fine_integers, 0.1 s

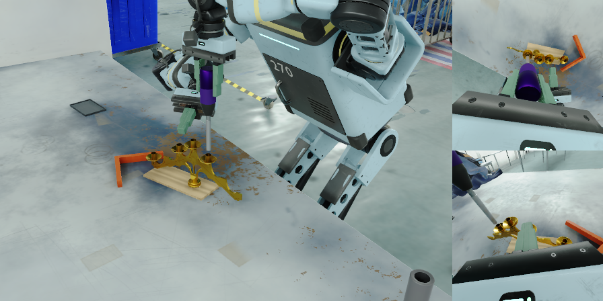R 489 27 898, 72 60 -34, 64 -76 0, 0. L 474 132 1037, 2 0 -100, 35 -94 0, 36. Base. Camera 1000 1012 1442, -48 -73 -48, -84 54 1
48853,2721,89840,-21571,-7889,-15068,0,47371,13164,103680,30912,5558,238,3579,0,0,0

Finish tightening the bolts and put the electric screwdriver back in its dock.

48856,2716,89847,-21587,-7909,-15076,18,47486,13133,103084,30924,5495,238,31,-21,1,1
